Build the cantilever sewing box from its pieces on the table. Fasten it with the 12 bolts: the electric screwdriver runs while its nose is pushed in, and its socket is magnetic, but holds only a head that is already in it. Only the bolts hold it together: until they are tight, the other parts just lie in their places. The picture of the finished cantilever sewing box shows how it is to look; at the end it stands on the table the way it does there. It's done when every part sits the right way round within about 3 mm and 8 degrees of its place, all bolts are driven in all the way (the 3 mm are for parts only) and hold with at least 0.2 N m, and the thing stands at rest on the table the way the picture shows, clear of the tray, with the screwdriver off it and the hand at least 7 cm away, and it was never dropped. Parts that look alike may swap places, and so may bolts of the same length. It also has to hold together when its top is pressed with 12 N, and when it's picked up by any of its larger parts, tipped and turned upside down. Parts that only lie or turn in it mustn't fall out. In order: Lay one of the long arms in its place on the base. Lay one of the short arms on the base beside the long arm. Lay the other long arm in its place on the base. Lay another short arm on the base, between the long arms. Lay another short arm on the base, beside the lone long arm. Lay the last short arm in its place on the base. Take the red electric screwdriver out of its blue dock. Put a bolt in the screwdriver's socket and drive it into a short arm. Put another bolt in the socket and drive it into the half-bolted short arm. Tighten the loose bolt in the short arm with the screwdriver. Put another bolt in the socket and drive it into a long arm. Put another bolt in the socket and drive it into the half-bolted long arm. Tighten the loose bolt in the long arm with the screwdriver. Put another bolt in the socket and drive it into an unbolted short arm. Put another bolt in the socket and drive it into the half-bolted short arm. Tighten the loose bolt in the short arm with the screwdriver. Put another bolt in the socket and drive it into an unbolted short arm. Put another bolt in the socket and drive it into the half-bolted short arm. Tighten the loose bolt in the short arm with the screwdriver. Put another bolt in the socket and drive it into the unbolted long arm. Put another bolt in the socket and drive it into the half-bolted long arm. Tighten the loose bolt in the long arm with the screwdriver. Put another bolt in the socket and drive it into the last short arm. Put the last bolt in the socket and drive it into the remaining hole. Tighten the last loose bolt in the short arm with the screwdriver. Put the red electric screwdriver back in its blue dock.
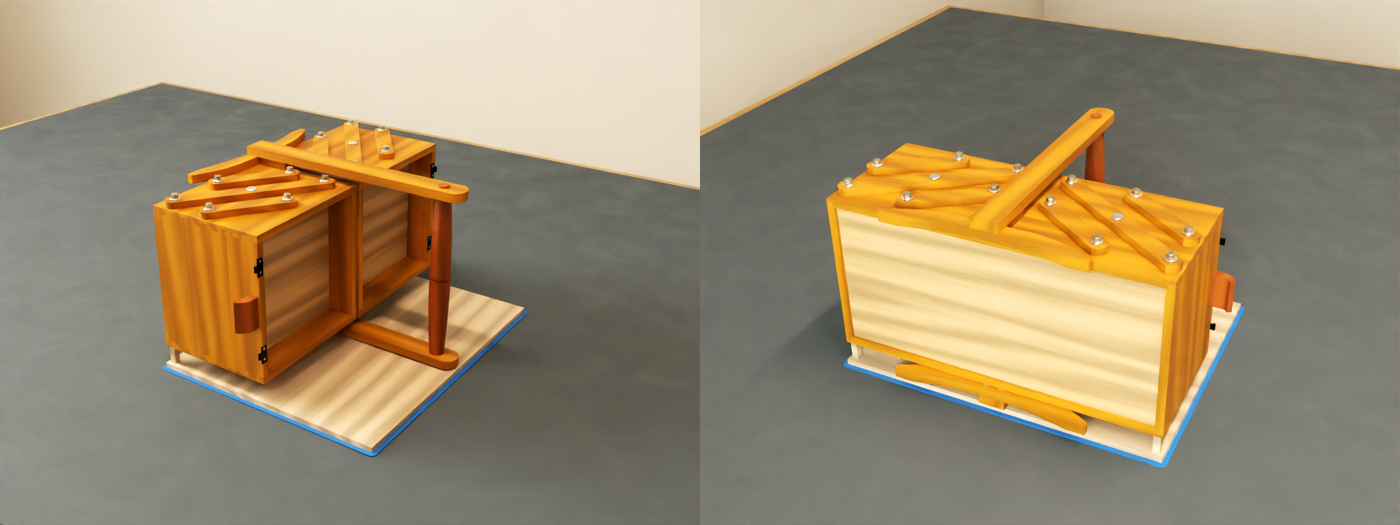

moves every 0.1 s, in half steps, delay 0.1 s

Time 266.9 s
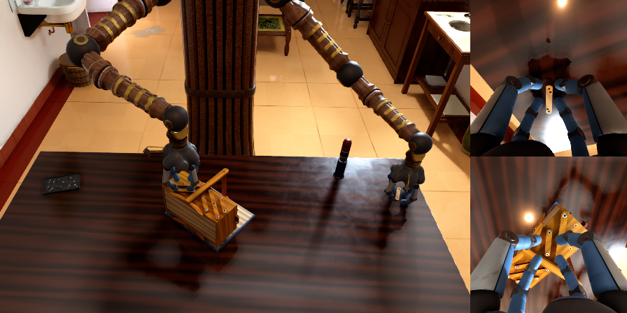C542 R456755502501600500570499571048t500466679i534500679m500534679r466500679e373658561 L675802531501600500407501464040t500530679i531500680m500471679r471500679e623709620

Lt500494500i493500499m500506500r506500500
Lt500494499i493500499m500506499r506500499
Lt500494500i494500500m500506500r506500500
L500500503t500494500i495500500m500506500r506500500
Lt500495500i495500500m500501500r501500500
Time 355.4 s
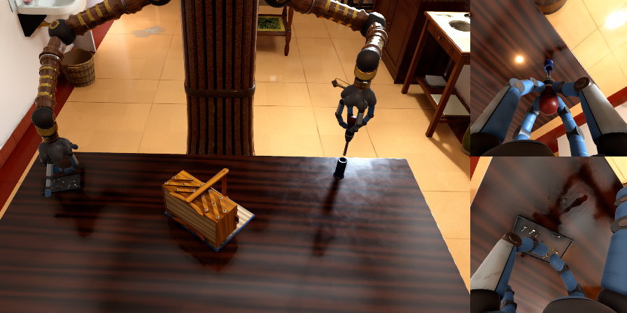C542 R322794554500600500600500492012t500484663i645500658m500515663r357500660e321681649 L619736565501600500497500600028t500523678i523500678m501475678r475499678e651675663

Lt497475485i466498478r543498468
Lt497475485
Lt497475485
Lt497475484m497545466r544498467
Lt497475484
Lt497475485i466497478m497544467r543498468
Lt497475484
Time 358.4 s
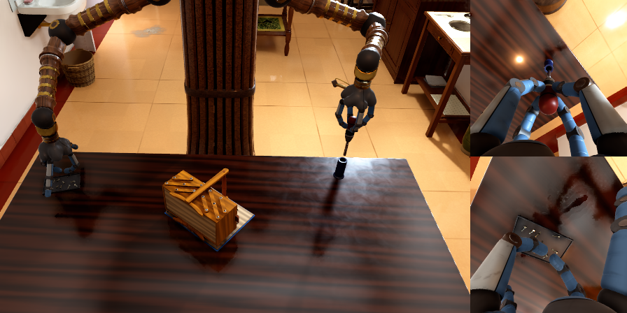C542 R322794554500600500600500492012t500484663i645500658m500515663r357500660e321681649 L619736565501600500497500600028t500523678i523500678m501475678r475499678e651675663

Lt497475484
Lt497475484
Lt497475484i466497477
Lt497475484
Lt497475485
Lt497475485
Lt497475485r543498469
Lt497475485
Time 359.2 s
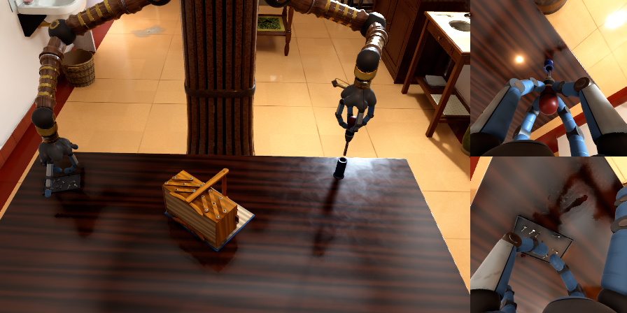C542 R322794554500600500600500492012t500484663i645500658m500515663r357500660e321681649 L619736565501600500497500600028t500523678i523500678m501475678r475499678e651675663

Lt497475485
Lt497475485m497544467
Lt497475485
Lt497475485r542498469
Lt497475485r542497470
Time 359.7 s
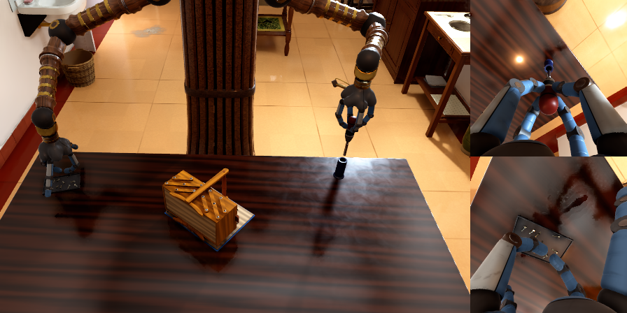C542 R322794554500600500600500492012t500484663i645500658m500515663r357500660e321681649 L619736565501600500497500600028t500523678i523499678m500475678r475500678e651675663

Lt497475485m499544467
Lt497475485i467499478
Lt497475485
Lt497475485r542496470
Lt497475485
Lt497475485i467500478
Lt497475485
Lt497475485
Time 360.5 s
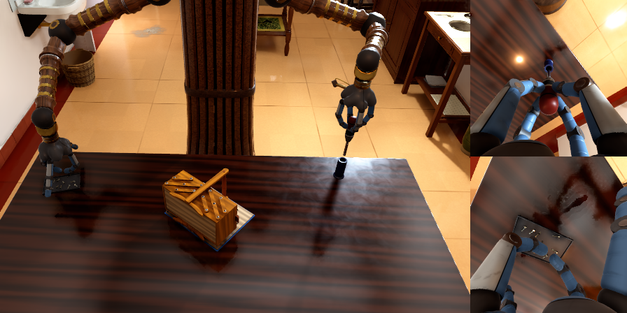C542 R322794554500600500600500492012t500484663i645500658m500515663r357500660e321681649 L619736565501600500497500600028t500523678i523499678m499475678r475500678e651675663

Lt497475484r542496469
Lt497475484m499544466
Lt497475484
Lt497475484m499544467
Lt497475485m499543468
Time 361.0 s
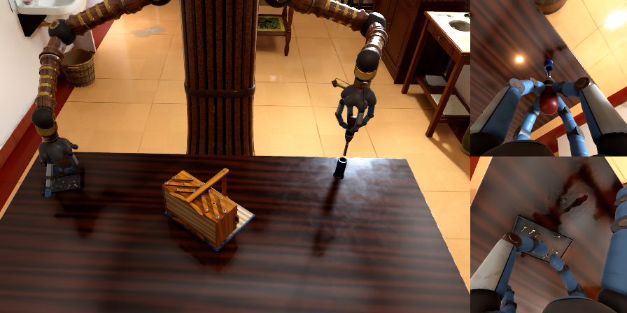C542 R322794554500600500600500492012t500484663i645500658m500515663r357500660e321681649 L619736565501600500497500600028t500523678i523499678m500475678r475500678e651675663

R501500499500502500500t500501500m500499500r497500497 Lt497475485
R505498486500506500500t500503498i499500501m500496497r498500498 Lt497475485r543496469
R509498470499508499500t500506496i494500505m500492494r501500501e506502464 Lt497475485
R511498461499510499500t500508495i492500506m500489492r505500504 Lt497475485
R511498459500512500500t500499502i502500498m500502503r495500496 Lt497475485
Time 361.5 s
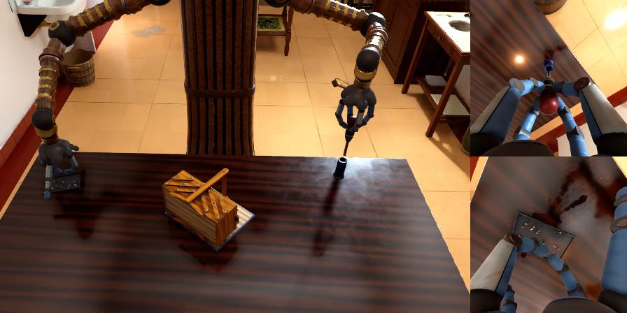C542 R323794550500600500599500488005t500488661i644500659m500512660r359500662e322682646 L619736565501600500497500600028t500523678i523500678m501475678r475499678e651675663

R509498467500510500500 Lt497475485
R509498478500506500500 Lt497475485
R505498491 Lt497475485
Rm500501500 Lt497475485
Lt497475485
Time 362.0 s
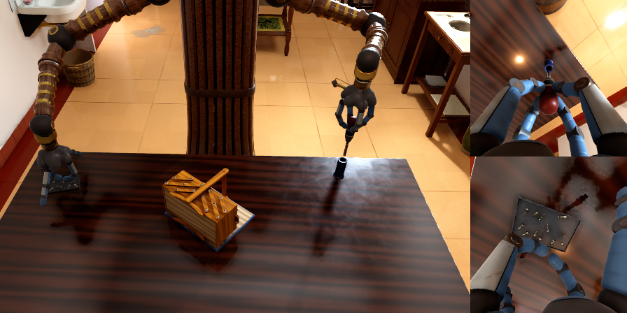C542 R326794542501600500598500481007t500487663i645500658m500513663r354500658e324683638 L619736565501600500497500600028t500523678i523500678m501475678r475499678e651675664

Lt497475485
Lt497475485
Lt497475485
Lt497475485
Lt497475485
Lt497475485
Lt497475485
Lt497475485
Lt497475485i466498478
Lt497475485r543497469
Lt497475485
Lt497475485
Lt497475485
Lt497475485
Lt497475485
Lt497475485
Lt497475485
Lt497475485m497543468
Lt497475485
Lt497475484
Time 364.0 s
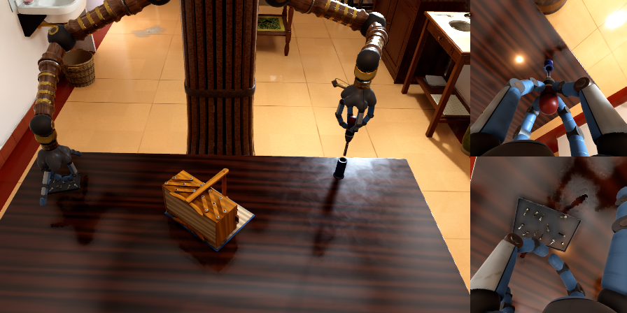C542 R326793542500600500598500481007t500487663i646500657m500514663r354500658e324683639 L619736565501600500497500600028t500523678i523500678m501475678r475499678e651675664

Lt497475484m498543468r542497469
Lt497475484
Lt497475484
Lt497475484
Lt497475484
Lt497475484
Lt497475484
Lt497475484i466499477
Lt497475484
Lt497475484
Lt497475484
Lt497475484
Lt497475484
Lt497475484
Lt497475484
Lt497475484
Lt497475484
Lt497475484
Lt497475484
Lt497475484
Lt497475484
Lt497475484
Lt497475484
Lt497475484
Lt497475484
Lt497475484m499543468
Lt497475484
Lt497475484
Lt497475484
Lt497475485
Lt497475485
R502506504500504503500 Lt497475484
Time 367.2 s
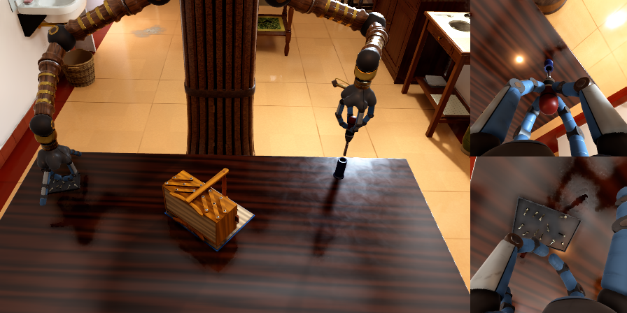C542 R326793542500600500598500481007t500487663i646500657m500514663r354500658e324683639 L619736565501600500497500600028t500523678i523499678m500475678r475500678e651675664

R507520507502512507500 Lt496475484
R513530509502516510500 Lt496475484r542496469
R512534511502518513500 Lt496475485
R510532510502514510500 Lt496475485
R507528507 Lt496475485r543496469
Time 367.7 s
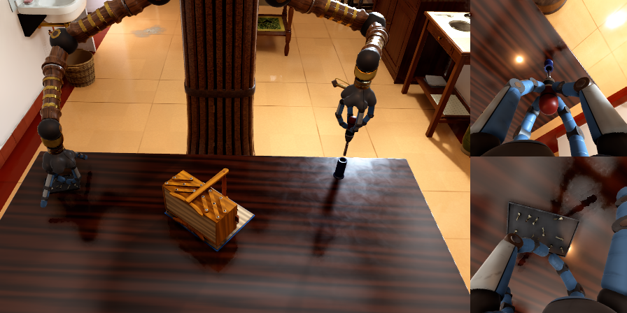C542 R327799544494600502595507470007t500487663i646500657m500514663r354500658e326686638 L619736565501600500497500600028t500523678i523499678m500475678r475499678e651675663

R503522506e504506490 Lt496475485i466499477
R500514503 Lt496475485
R499506501 Lt496475485
Lt496475485
Lt496475485r543497469
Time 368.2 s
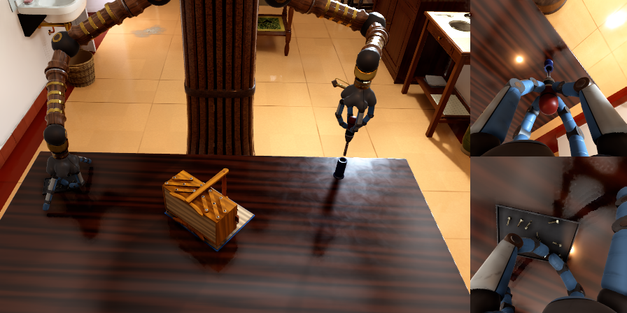C542 R328805545492600503594508468007t500487663i646500657m500514663r354500658e327688636 L619736565501600500497500600028t500523678i523500678m501475678r475499678e651675663

Lt496475485
Lt496475485
Lt496475485
Lt496475485
Lt497475485
R501500501 Lt497475484
Lt497475484
R499500501 Lt497475485
R499500501 Lt497475485i466498477
Lt497475484
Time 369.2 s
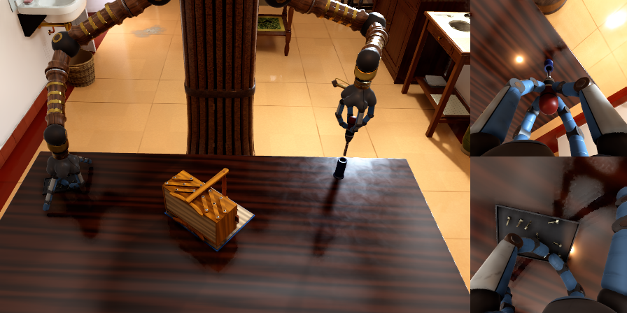C542 R328805545492600503594508468007t500487663i646500657m500514663r354500658e327689636 L619736565501600500497500600028t500523678i523500678m501475678r475499678e651675663

R500502503t500503500m500497500 Lt497475485
Rt500505500m500495500 Lt497475485
Rt500505500 Lt497475485
R499500501t500505499m500495500 Lt497475485
Rt500501498i499500502m500498498r502500501 Lt497475485r543498469
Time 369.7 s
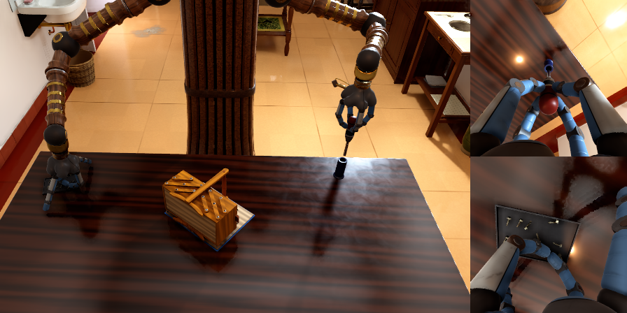C542 R328805545492600502594508468000t500491664i646500657m500510663r354500658e327689636 L619736565501600500497500600028t500523678i523500678m501475678r475499678e651675663

Rt500501498i495500504r505500504 Lt497475485m497543469
Ri493500506m500498497r508500506 Lt497475484m497543468
Ri492500506 Lt497475485r542497470
R500498503i494500505m500498499r506500505 Lt497475485m499543468r541496471
Ri494500505r505500504 Lt496475485
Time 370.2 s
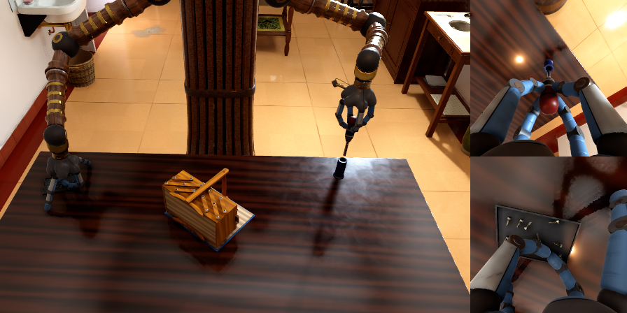C542 R328806545492600503594508468000t500491663i638500664m500510662r362500664e327689636 L619736565501600500497500600028t500523678i523499678m499475678r475500678e651675663

Ri495500504r505500504 Lt496475484r542496470
Lt496475484r542496469
Rr503500502 Lt496475484
Re538578530 Lt496475484i466500477r542496470
Ri498500501 Lt496475485
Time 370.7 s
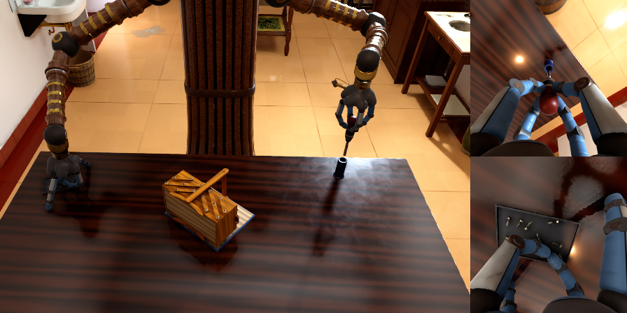C542 R328805544492600503594509468000t500491663i633500668m500510662r367500668e327689636 L619736565501600500497500600028t500523678i523499678m500475678r475500678e651675663

Lt496475485
Lt496475485
Lt496475485
Lt496475485
Lt496475485
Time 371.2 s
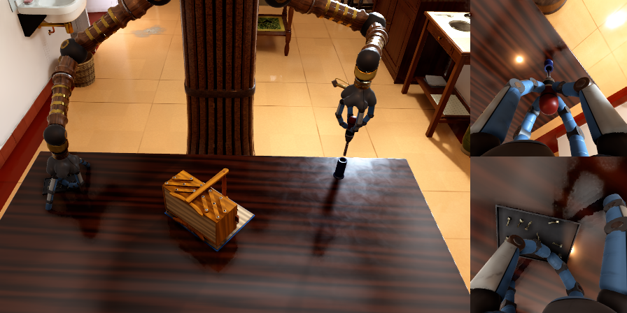C542 R328805545492600503594508468000t500491663i632500668m500510662r368500668e331698641 L619736565501600500497500600028t500523678i523499678m500475678r475500678e651675663

Lt496475485r542495470
Lt496475485
Lt496475484r542496469
Lt496475485m499543469r543496469
Lt496475485
Lt496475484m499543468
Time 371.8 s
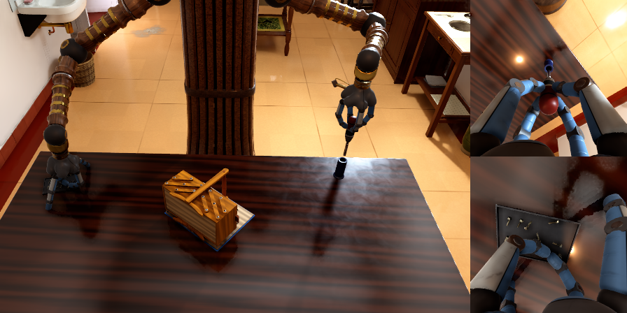C542 R328805545492600503594509468000t500491663i632500668m500510662r368500668e331698641 L619736565501600500497500600028t500523678i523499678m500475678r475499678e651675663

Lt496475484
R496498504 Lt496475485
R489494509 Lt496475485
R481494512498500496500 Lt496475485
R478498512497500492500 Lt496475485
